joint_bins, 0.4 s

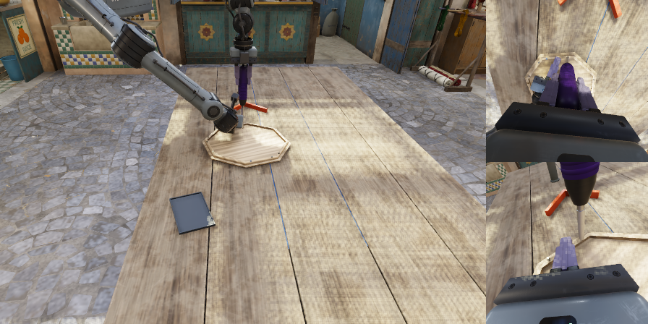R joints 60 11 -117 47 -5 51 -133, 476 58 37, -25 86 -44, 96 28 0, 0. L joints 98 18 -117 92 -64 7 104, 499 88 199, 1 -3 -100, 86 51 -1, 33. Torso joints 484. Base. Camera 985 -1005 595, -34 77 -54, 91 41 1

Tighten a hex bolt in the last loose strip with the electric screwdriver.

128 128 128 128 128 128 128 0 128 128 128 127 128 128 128 3 128 128 128 128
